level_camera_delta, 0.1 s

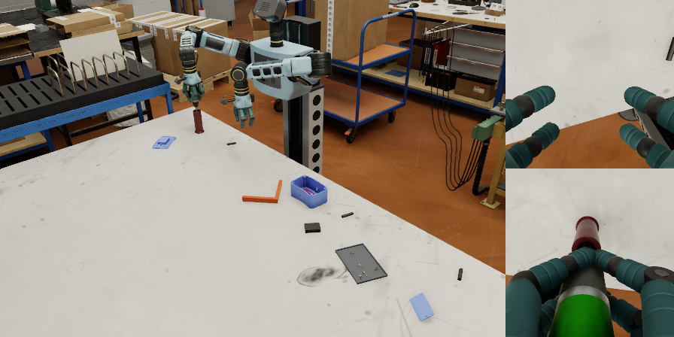R -322 756 1959, 2 100 3, -73 -1 68, 0, tips 22 -2 125, 19 8 128, -19 5 127, -19 -13 130. L -81 763 1657, 0 100 0, -29 0 96, 54, tips 19 35 117, 19 -35 118, -19 -35 117, -19 35 117. Base. Camera 929, -3 51 86, 100 6 0

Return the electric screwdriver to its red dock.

R501514501500500500500t496509494i500473482m500477483r500533479 L500500500500500500501t500500499i500500499m500500500
